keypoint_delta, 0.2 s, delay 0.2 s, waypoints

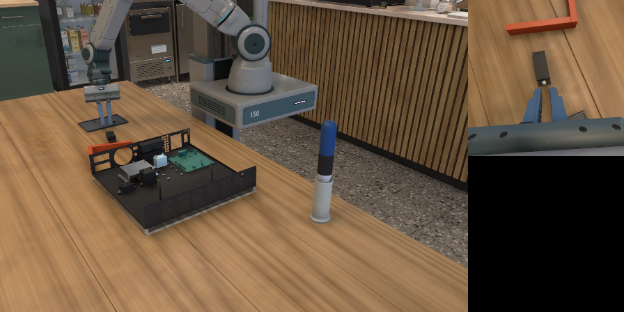R -418 502 1298, 15 90 -42, -95 1 -33, 12. Base. Camera 1304, 0 43 90, 100 0 0

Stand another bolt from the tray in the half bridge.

R513493500457514512454514542 B500500500
